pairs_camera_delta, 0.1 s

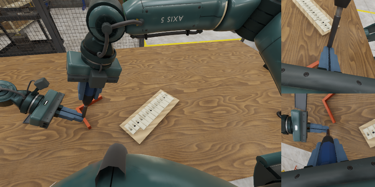R -146 3 348, -42 63 65, 83 -2 56, 28. L -213 84 431, 80 40 44, 1 73 -69, 2. Base. Camera 483, 0 -69 -72

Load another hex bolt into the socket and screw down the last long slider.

R: position x=+0 y=+0 z=+0 rotation rx=+0.1 ry=+0.0 rz=+0.0 grip=-28 | L: position x=+0 y=+0 z=+0 rotation rx=+0.0 ry=+0.2 rz=-0.1 grip=-2 | base forward=+0 left=+0 turn_left=+0.0
